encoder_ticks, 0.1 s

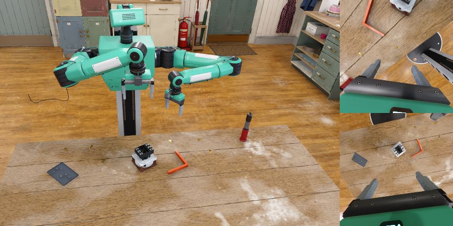R joints 104 7 -70 75 -81 115 -108, 582 31 503, 0 0 -100, 0 100 0, 110. L joints 97 66 -97 144 -89 88 28, 351 252 248, -1 0 -100, -76 -64 0, 89. Torso joints 654. Base. Camera 1636 -33 1166, -80 16 -58, 16 99 5
3230,2133,1256,2903,1121,3352,820,110,3153,2798,945,3686,1040,3044,2367,89,654,0,0,2048

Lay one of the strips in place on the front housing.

3268,2148,1220,2905,1166,3334,838,70,3130,2798,927,3686,1004,3028,2367,60,653,0,0,2048
